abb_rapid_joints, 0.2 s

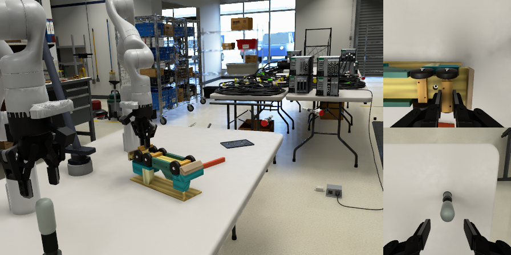R joints -40 25 -8 84 4 71 32, 452 -599 255, 0 0 -100, 0 -100 0, 60. L joints 62 24 16 107 -9 49 68, 319 13 156, 0 0 -100, -94 34 0, 18. Camera 990 -1062 509, -39 89 -24, 92 39 -4
T_ROB_R: MoveAbsJ [-40.3,25.3,-8.4,84.0,3.8,70.8,31.5], vmax, fine, tool0;
T_ROB_R: g_MoveTo 60.5;
T_ROB_L: MoveAbsJ [62.0,24.1,15.9,107.5,-8.8,49.3,68.1], vmax, fine, tool0;
T_ROB_L: g_MoveTo 18.1;

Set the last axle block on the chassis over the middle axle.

T_ROB_L: MoveAbsJ [61.9,24.5,15.7,108.0,-9.0,48.3,68.2], vmax, fine, tool0;
T_ROB_L: g_MoveTo 0.1;
